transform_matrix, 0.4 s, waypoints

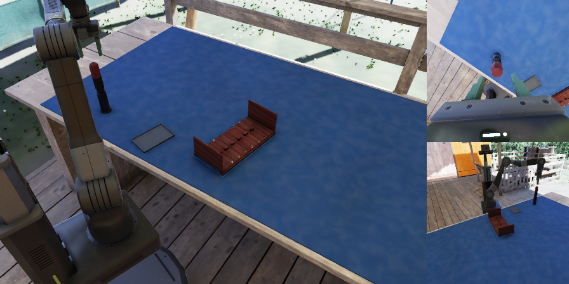R 296 521 279, 1 -2 -100, 88 -48 1, 60. Base. Camera -75 -755 958, 44 59 -68, 79 -61 -2
matrix: 0.477 0.879 0.006 0.296 0.879 -0.477 -0.019 0.521 -0.013 0.014 -1.000 0.279; gripper: 0.060
base: 0.000 0.000 0.000

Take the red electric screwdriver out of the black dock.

matrix: 0.411 0.912 0.009 0.296 0.912 -0.411 -0.002 0.522 0.002 0.009 -1.000 0.265
